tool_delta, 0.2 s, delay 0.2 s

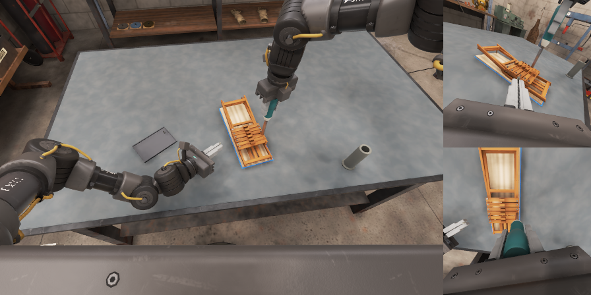R 158 507 467, 0 100 1, 87 0 50, 34. L -12 621 389, 69 21 69, 72 -11 -69, 2. Base. Head 0 58. Camera 691, 0 85 53, 100 0 0

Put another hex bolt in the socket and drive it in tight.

R500500504500500500466 L510510503500504512498 B500500500
